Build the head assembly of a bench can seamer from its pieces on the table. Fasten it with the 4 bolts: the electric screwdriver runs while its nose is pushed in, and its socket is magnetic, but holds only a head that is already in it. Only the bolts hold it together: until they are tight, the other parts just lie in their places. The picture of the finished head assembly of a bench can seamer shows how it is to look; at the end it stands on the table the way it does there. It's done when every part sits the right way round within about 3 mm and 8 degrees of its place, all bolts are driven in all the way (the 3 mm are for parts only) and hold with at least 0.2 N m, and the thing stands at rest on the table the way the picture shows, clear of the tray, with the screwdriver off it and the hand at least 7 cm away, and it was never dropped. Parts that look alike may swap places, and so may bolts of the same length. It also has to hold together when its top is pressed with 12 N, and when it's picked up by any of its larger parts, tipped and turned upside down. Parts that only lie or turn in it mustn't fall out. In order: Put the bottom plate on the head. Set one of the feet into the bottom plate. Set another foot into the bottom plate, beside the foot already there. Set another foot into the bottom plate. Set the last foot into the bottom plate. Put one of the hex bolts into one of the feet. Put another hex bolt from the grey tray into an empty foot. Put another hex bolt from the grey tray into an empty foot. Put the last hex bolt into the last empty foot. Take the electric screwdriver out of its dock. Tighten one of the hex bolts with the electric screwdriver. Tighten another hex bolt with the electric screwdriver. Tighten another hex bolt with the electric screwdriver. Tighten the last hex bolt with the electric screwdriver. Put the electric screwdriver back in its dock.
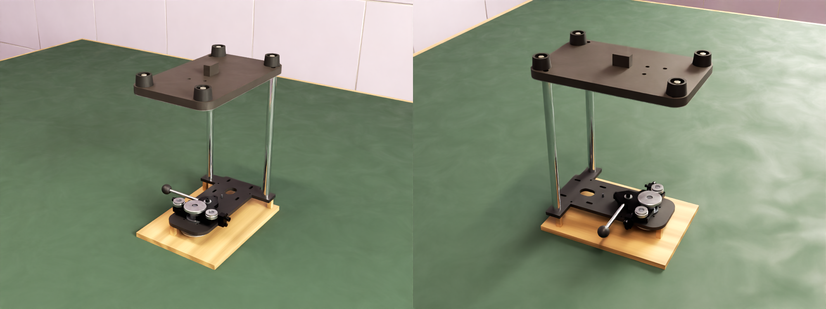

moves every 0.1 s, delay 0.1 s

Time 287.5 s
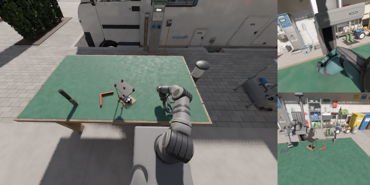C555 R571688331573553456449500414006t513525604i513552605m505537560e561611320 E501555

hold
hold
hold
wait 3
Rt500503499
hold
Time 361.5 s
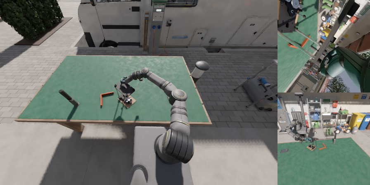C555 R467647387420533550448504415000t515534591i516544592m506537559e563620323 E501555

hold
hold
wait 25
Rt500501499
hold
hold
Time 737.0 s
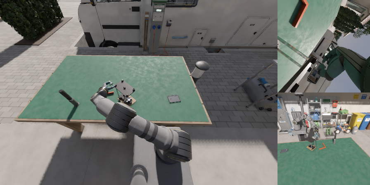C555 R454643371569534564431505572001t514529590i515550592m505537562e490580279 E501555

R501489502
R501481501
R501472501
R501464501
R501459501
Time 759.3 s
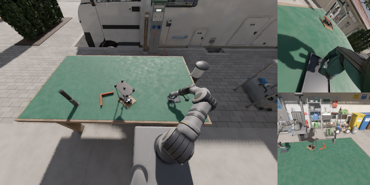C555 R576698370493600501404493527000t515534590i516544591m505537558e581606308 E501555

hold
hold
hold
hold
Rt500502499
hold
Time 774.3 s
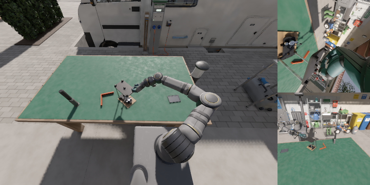C555 R484645363427546551449513415000t514534590i516545592m505537559e583604305 E501555

hold
Rt501501500
hold
hold
hold
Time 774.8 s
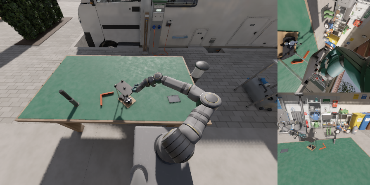C555 R484645363427546551449513415000t514534590i516545592m505537559e583604305 E501555

hold
hold
hold
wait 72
Ri500498499
hold
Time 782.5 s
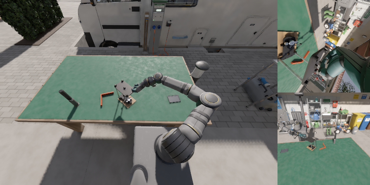C555 R484645363427546551449513415000t515534590i516545592m505537559e583604305 E501555

hold
hold
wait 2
Ri500499499
hold
hold
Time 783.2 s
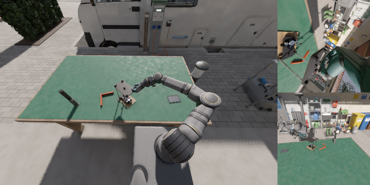C555 R484645363427546551449513415000t515533590i516544592m505537559e583604305 E501555

hold
hold
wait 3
R500502499
R500504498
R500506498
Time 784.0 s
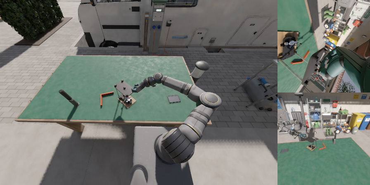C555 R484645363427546551449513415000t515533590i516544592m505537559e583604305 E501555

R500506498
R499504499
R498502499
R497501499
R497500500
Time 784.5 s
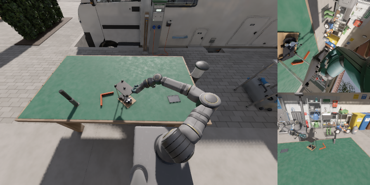C555 R484647362427546551449513415000t515533590i516544592m505537559e583605306 E501555

R497500500
hold
hold
R501500500
R502500500
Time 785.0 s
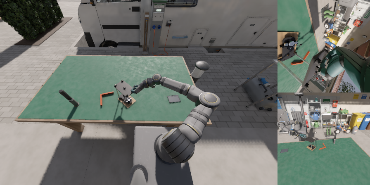C555 R483647362427546551449513415000t515533590i516544592m505537559e583605306 E501555

R503500500
R504500500
R504500500
hold
R502500500
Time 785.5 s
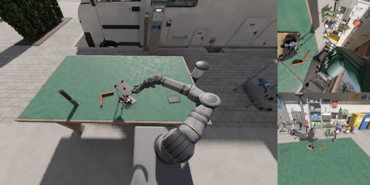C555 R484647362427546551449513415000t515533590i516544592m505537559e584605305 E501555

hold
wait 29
Ri500499500
hold
hold
hold
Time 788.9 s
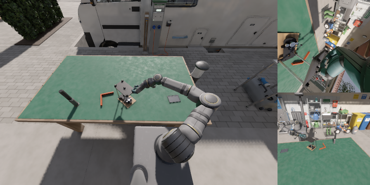C555 R484647362427546551449513415000t515533590i516544592m505537559e584605305 E501555

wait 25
R501500501
hold
R501500501500499499500
R500500500
hold
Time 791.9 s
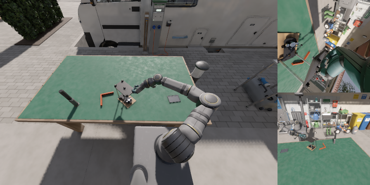C555 R484647362427546551449514415000t515533590i516544592m505537559e584605305 E501555

R499500500500500500500
R499500500
R498500500
hold
R499501500
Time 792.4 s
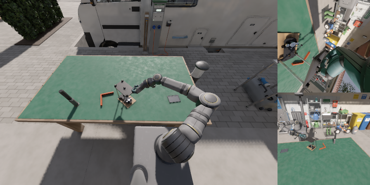C555 R484647362427546551449514415000t515533590i516544592m505537559e583605306 E501555

hold
hold
hold
R501500500500500501500
R502500500500500503500
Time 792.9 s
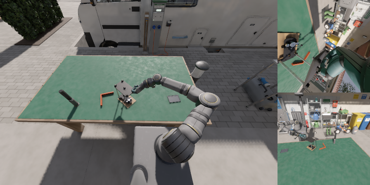C555 R484648362427546551449514415000t515533590i516544592m505537559e583605306 E501555

R502500500500500504500e504514497
R502500500500500506500
R502500500499500507500
R502500500499500508500e504524495
R502500501499500508500
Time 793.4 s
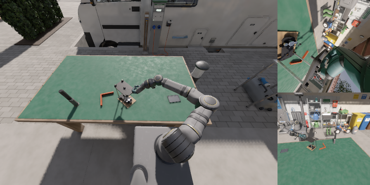C555 R484647362424541551448510415000t515533590i516544592m505537559e585609305 E501555

R501500501500500508500
R501500501500500507500
R502500500500500506500
hold
hold
